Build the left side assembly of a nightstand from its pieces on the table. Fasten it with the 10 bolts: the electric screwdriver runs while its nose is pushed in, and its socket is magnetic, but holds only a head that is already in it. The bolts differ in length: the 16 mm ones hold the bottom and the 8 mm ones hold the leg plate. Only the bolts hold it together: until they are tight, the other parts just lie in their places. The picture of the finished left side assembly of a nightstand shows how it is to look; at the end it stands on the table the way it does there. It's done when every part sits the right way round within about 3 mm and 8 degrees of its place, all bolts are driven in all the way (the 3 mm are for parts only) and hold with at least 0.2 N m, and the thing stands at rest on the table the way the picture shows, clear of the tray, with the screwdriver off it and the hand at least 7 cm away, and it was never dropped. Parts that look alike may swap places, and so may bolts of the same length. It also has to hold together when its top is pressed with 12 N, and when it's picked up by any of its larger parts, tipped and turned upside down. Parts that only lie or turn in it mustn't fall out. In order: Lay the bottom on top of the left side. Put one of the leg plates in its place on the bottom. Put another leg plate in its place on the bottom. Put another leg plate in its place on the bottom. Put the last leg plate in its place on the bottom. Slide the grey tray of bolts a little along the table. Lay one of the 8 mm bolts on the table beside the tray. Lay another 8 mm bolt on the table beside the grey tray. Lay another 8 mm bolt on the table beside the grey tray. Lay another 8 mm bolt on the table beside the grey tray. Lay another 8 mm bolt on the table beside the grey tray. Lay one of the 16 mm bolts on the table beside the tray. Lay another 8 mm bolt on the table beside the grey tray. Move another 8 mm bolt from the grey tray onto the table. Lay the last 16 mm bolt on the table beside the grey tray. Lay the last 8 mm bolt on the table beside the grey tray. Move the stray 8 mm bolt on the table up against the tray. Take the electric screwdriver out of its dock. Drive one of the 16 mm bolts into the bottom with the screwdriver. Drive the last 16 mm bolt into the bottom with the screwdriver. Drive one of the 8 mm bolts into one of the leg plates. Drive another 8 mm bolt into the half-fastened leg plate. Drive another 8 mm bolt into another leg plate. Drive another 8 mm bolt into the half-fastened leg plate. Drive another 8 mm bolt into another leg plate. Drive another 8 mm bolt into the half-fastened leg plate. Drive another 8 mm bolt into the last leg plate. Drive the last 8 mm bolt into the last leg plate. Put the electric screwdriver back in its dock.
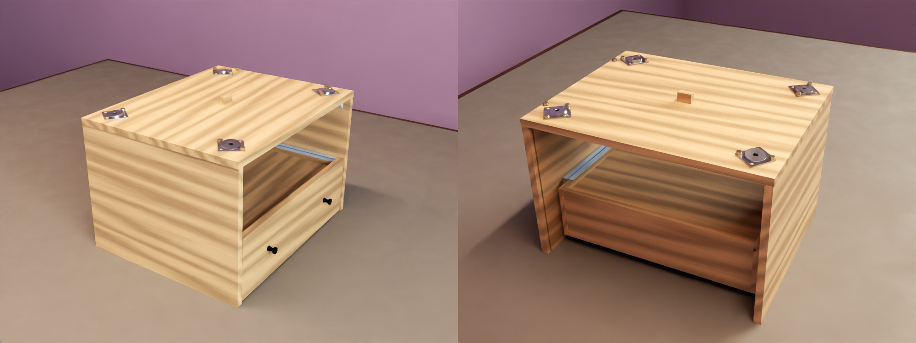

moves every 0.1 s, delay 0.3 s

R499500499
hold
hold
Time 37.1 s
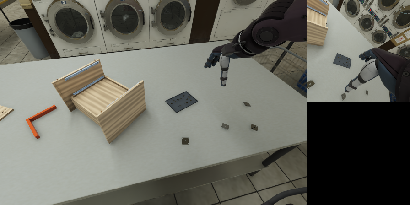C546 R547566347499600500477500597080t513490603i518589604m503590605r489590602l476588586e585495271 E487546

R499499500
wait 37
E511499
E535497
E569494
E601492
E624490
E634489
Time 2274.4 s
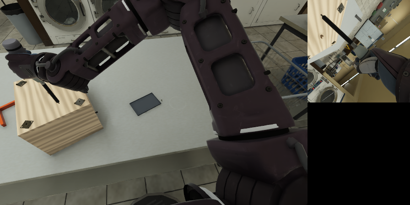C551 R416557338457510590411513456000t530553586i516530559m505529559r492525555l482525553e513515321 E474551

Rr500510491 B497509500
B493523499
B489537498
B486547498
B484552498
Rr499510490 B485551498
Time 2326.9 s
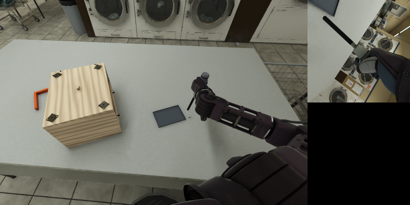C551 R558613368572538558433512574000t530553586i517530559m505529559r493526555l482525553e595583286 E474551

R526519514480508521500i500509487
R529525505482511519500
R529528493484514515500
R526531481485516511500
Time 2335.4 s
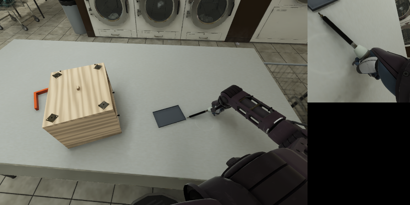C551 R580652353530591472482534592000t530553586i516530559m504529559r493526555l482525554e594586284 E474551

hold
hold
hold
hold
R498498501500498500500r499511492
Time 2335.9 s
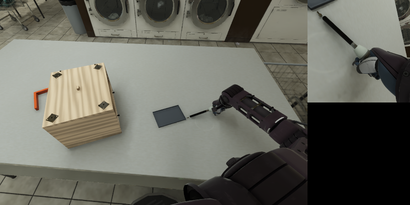C551 R581652354530591472482534592000t529553586i516530559m504529559r493525554l482525554e594586284 E474551

R498497504500495500500l500509486
R498496506501494500500
R498496507501494500500r498511492
R498496508500494500500r498511493
R498497508500494500500
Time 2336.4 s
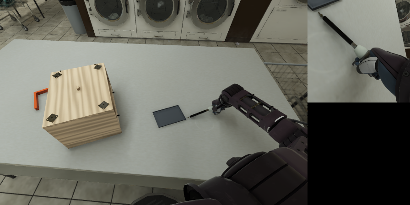C551 R581651355531591473478534591000t529553586i516530559m504529559r493525554l482525554e594585284 E474551

R498497508500495500500
R497498508500497500500
R498498506501498500500
R498498503
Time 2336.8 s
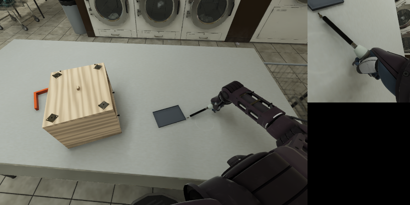C551 R581650358534591476471534589000t529553586i516530559m504529559r492525554l482525554e593585287 E474551

hold
Rm500510492l499508486
hold
hold
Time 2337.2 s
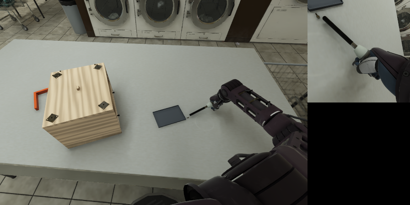C551 R580650361534591477468534589000t529553586i516530559m504529559r492525554l482525554e592586288 E474551

hold
hold
Rl500509486
Ri502509487
hold
Rm500509491
Ri501509487r499511493l501509486
hold
hold
hold
hold
hold
hold
Rr499510491
hold
hold
Rl500509486
hold
hold
hold
hold
Rl499508486
Ri500509487
hold
hold
Ri501509487r498510491
hold
hold
Rl501509486
hold
Rr499510491
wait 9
Rm499509492
hold
hold
hold
hold
Rr499510490
R500500497499500500500
R501501494
R501502494i502509487
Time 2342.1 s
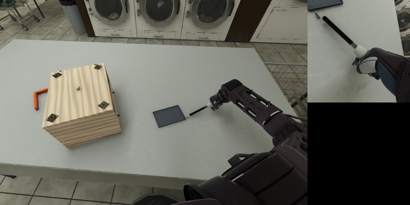C551 R580650361534591477468534589000t529553586i516530559m504529559r492526555l482525554e592586288 E474551

R499502497m500509491
R498501499r499511492
Rl500508486
Rr499511493
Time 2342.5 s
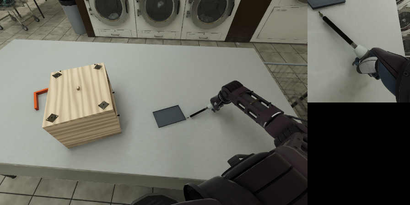C551 R581651359534591477468535588000t530553586i517530559m504529559r493525554l482525554e592585288 E474551

R499499499
Ri501509487
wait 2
R499500500
R499501500
R499501500
R500501499
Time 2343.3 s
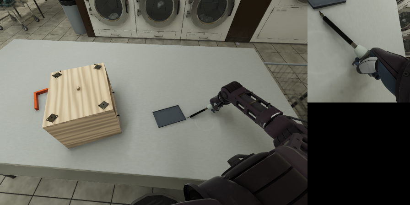C551 R580652359534591476468535588000t530553586i517530559m504529559r493525554l482525553e592586288 E474551

R499498499r498511493
hold
R499498500i500509486m500509492
hold
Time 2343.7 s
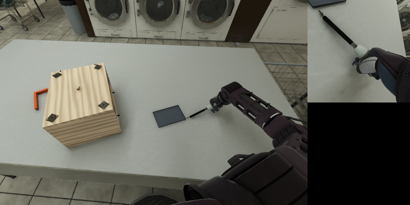C551 R580653359534591476468535588000t530553586i517530559m504529559r493525554l482525554e592586288 E474551

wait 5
Ri501509486
R500499498m500509491
R500499494
R499498492
R497498492r499511493
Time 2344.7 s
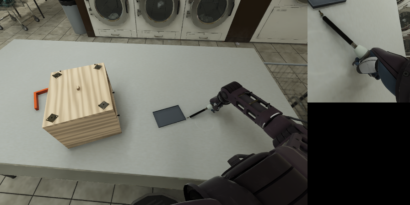C551 R580652359534591476468535588000t529553586i516530559m505529559r492525555l482525554e592586288 E474551

R496498494
R495499497500500501500
R495499498
R495499499
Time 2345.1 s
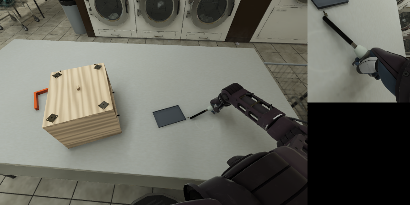C551 R580652356534591477468535588000t529553586i516530559m505529559r492525555l482525554e593585286 E474551

R497499500
R498499501
R498499502
hold
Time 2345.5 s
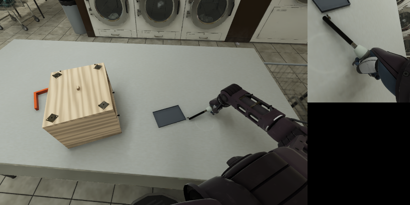C551 R579652356534591476468535588000t529553586i516530559m505529559r493526555l482525553e594585285 E474551

R500498501i502509486r499510491l500509485
R503497500
R505497500
R506497501
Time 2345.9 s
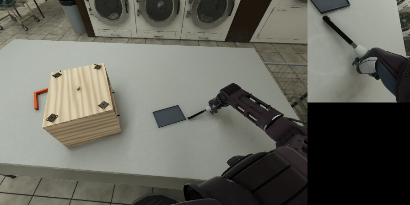C551 R578652356534591476468535588000t529553586i516530559m505529559r493526555l482525553e593586286 E474551

R506497502
hold
Ri501509487l500509486
hold
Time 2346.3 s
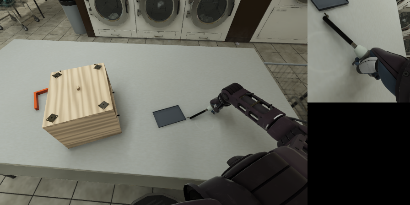C551 R580652357534591476468535588000t530553586i517530559m505529559r493526555l482524553e593585286 E474551

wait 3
R499498500
R498496502m500510492
R497495506
R495497509i500509486r498510491
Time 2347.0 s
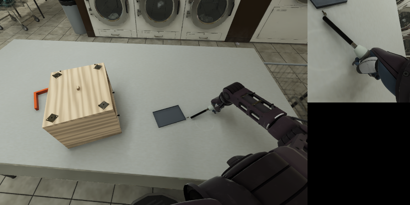C551 R581652357534591476468535588000t530553586i517530559m505529559r493526555l482525553e594585286 E474551

R495498509
R497498505
R499498501501501500500
hold
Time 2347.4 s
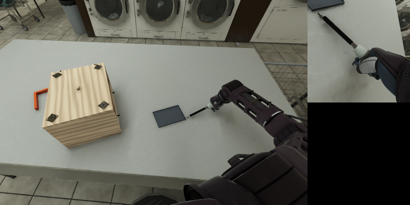C551 R580651360533591476468535588000t530553586i516530559m505529559r492526555l482525553e592585288 E474551

Rr499510491
hold
Rm499509491
Ri501509487
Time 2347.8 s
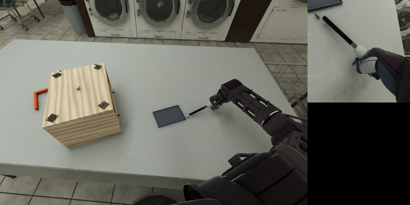C551 R580651361533591477469534589000t529553586i516530559m505529559r492525555l482525553e591586289 E474551

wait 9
Rm500510492r499510491
hold
hold
Rl501509486
Ri502509487
hold
hold
hold
hold
Ri501509487l500509486
hold
hold
hold
hold
Rm500509491l500509487
hold
hold
hold
Ri500509486
hold
Rr499511493l499508486
hold
hold
hold
hold
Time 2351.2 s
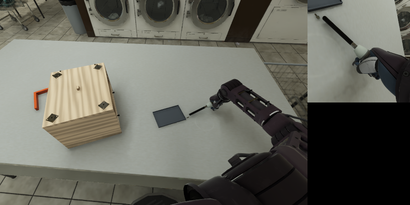C551 R580651361533591477469534589000t529553586i516530559m505529559r493525554l482525554e591586289 E474551

hold
hold
Ri501509486
Rl501509486
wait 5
Rr498511493
hold
R499498498501501500500
R499498496502502500500i502509486
R500498493503503501500
R500499492503504501500
R500499495502503501500l500508486
hold
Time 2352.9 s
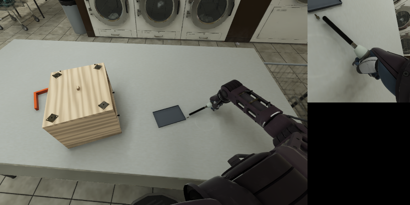C551 R580650360533592478471533590000t530553586i517530559m505529559r492525555l482525554e592586288 E474551

hold
Ri501509486
R499498499
Rl500508485
hold
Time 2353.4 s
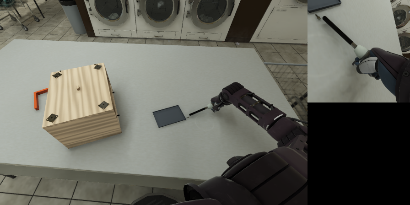C551 R580651358531593478473530591000t530553586i517530559m505529559r492525555l482525554e594585286 E474551

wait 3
R499499499501500500500r499510492
hold
hold
Ri500509486r499510491
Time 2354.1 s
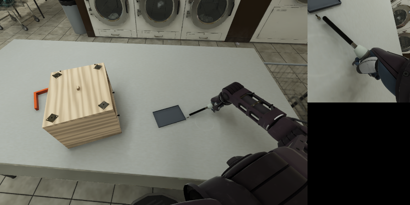C551 R580650358531593478473530591000t530553586i517530559m505529559r492526555l482525553e594585286 E474551

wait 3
Rl500509486
hold
Ri501509487
R500498498496502499500
R501498496491504498500
R501497494487505497500
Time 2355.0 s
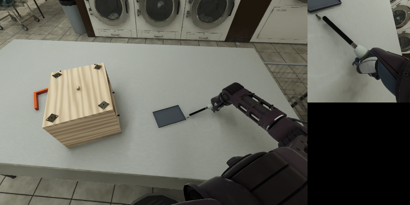C551 R580651358531593479473530592000t529553586i516530559m505529559r492526555l482525553e594585285 E474551

R501497493486506496500e493494518
R500499494489505497500
R500501497e498495508
R499502498m499510492
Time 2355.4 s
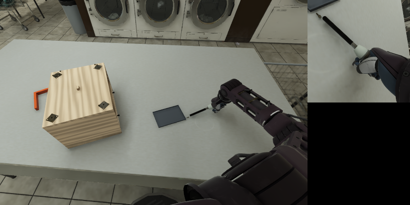C551 R581650356533588465480543588000t529553586i516530559m505529559r492526555l482525553e592585289 E474551

hold
hold
hold
Rl501509486
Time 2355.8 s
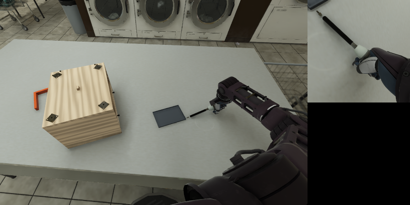C551 R581651354533584457484550585000t529553586i516530559m504529559r492526555l482525553e591583293 E474551

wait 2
R499500499
R499501499
R499501499i502509487m500509491l500509486
R499501499
R499498499
hold
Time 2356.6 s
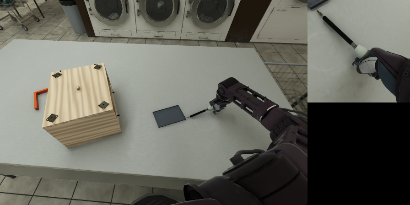C551 R581651354533584457483550585000t529553586i516530559m504529559r492526555l482525553e591583292 E474551

Ri501509487
Rr499510491
hold
R499499500
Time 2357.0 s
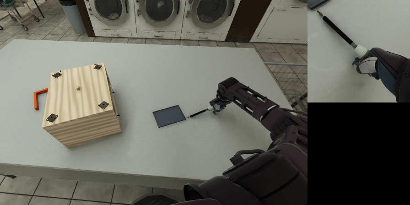C551 R581651354533584457483550585000t530553586i517530559m504529559r493526555l482525553e591583292 E474551

hold
hold
Rm500510492
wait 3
R497499499
R495499498l499509486e501496502
R495499498
R496499499i500509487e501496503
R496500499
